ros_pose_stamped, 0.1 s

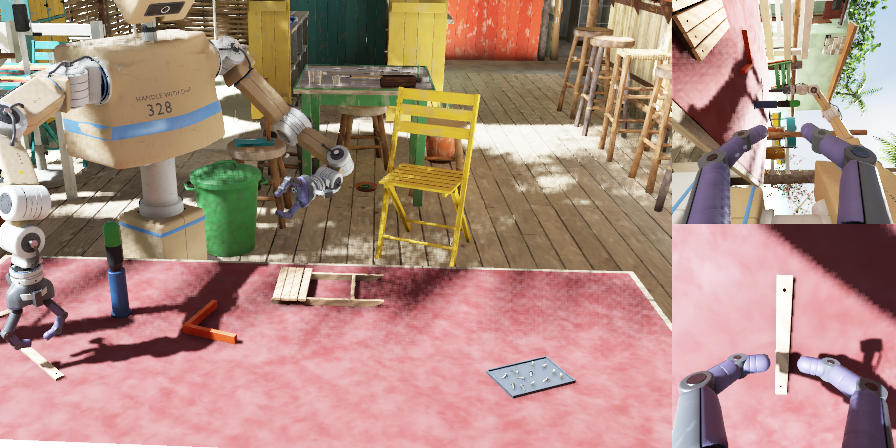R 299 -630 45, -1 0 -100, 19 98 0, 26, tips 0 -21 130, 0 21 130. L 377 81 154, 0 -100 0, 0 0 100, 35, tips 0 26 146, 0 -26 147. Base. Camera 1516 -1360 828, -51 77 -37, 83 55 0
right_pose: {position: {x: 0.2989, y: -0.6300, z: 0.0448}, orientation: {x: -0.095, y: -0.995, z: 0.002, w: 0.004}}
right_gripper: {position: 0.0257}
right_thumb: {thumb_x: 0.0000, thumb_y: -0.0214, thumb_z: 0.1299}
right_index: {index_x: 0.0000, index_y: 0.0209, index_z: 0.1303}
left_pose: {position: {x: 0.3766, y: 0.0810, z: 0.1540}, orientation: {x: 0.708, y: 0.001, z: 0.000, w: 0.706}}
left_gripper: {position: 0.0354}
left_thumb: {thumb_x: 0.0000, thumb_y: 0.0264, thumb_z: 0.1462}
left_index: {index_x: 0.0000, index_y: -0.0256, index_z: 0.1467}
base: {forward: 0.0000, left: 0.0000, turn_left: 0.000}

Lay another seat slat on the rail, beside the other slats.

right_pose: {position: {x: 0.3007, y: -0.6292, z: 0.0405}, orientation: {x: -0.095, y: -0.995, z: 0.003, w: 0.001}}
right_gripper: {position: 0.0255}
right_thumb: {thumb_x: 0.0000, thumb_y: -0.0218, thumb_z: 0.1294}
right_index: {index_x: 0.0000, index_y: 0.0208, index_z: 0.1304}
left_pose: {position: {x: 0.3764, y: 0.0809, z: 0.1540}, orientation: {x: 0.707, y: 0.001, z: 0.000, w: 0.707}}
left_gripper: {position: 0.0357}
left_thumb: {thumb_x: 0.0000, thumb_y: 0.0264, thumb_z: 0.1464}
left_index: {index_x: 0.0000, index_y: -0.0259, index_z: 0.1468}
base: {forward: -0.0001, left: -0.0001, turn_left: 0.000}
